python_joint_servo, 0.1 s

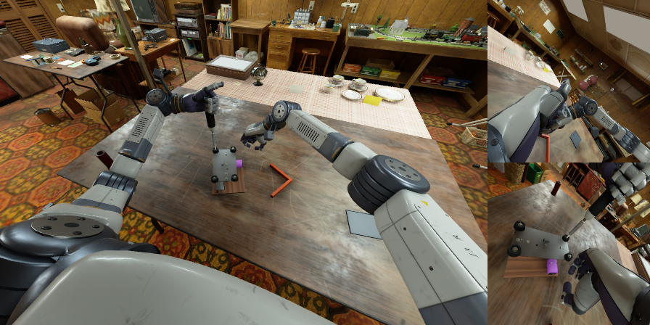R joints 76 -8 -81 44 96 -58 -41, 605 184 157, 1 0 -100, 9 100 0, 7, tips 17 31 106, 18 63 108, 7 44 74, -10 40 66, -21 39 60. L joints 31 43 -3 78 125 -76 17, 566 288 351, -26 -96 -5, -96 26 -4, 0, tips 54 -100 78, 23 -37 61, 5 -31 62, -12 -28 58, -28 -41 72. Torso joints 709. Base. Head 22 49. Camera 123 29 657, 60 24 -76, 37 -93 0
right.servo_j([1.330, -0.135, -1.419, 0.775, 1.675, -1.004, -0.715])
right.gripper.move(0.007)
right.move_thumb(0.017, 0.031, 0.106)
right.move_index(0.018, 0.063, 0.108)
right.move_middle(0.007, 0.044, 0.074)
right.move_ring(-0.010, 0.040, 0.066)
right.move_little(-0.021, 0.039, 0.060)
left.servo_j([0.536, 0.756, -0.052, 1.367, 2.178, -1.319, 0.303])
left.gripper.move(0.000)
left.move_thumb(0.054, -0.100, 0.078)
left.move_index(0.023, -0.037, 0.061)
left.move_middle(0.005, -0.031, 0.062)
left.move_ring(-0.012, -0.028, 0.058)
left.move_little(-0.028, -0.041, 0.072)
torso.move(0.709)
base.move(0.000, 0.000, 0.000)
head.move(0.384, 0.862)

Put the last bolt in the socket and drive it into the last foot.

right.servo_j([1.330, -0.133, -1.419, 0.778, 1.675, -1.003, -0.714])
right.gripper.move(0.008)
right.move_thumb(0.018, 0.030, 0.106)
right.move_index(0.018, 0.062, 0.107)
right.move_middle(0.007, 0.044, 0.075)
right.move_ring(-0.010, 0.040, 0.065)
left.servo_j([0.531, 0.757, -0.051, 1.371, 2.175, -1.318, 0.298])
left.move_thumb(0.054, -0.099, 0.078)
left.move_index(0.022, -0.039, 0.059)
left.move_middle(0.005, -0.036, 0.056)
left.move_ring(-0.011, -0.033, 0.054)
left.move_little(-0.028, -0.041, 0.071)
head.move(0.382, 0.862)
